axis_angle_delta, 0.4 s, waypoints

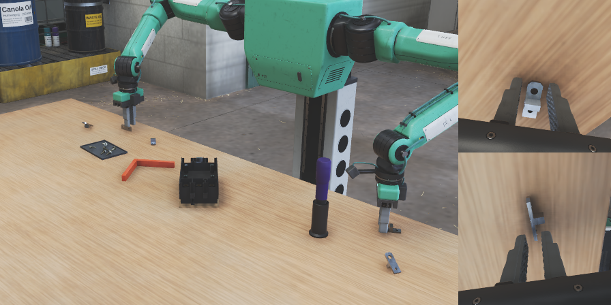R 352 -524 796, 0 0 -100, -99 -11 0, 17. L 370 521 777, 0 0 -100, -86 -52 0, 30. Camera 1588 1117 1479, -68 -63 -37, -68 73 1

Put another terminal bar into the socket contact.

right position: 0.0 0.0 0.0
left position: -0.1 0.0 -0.5
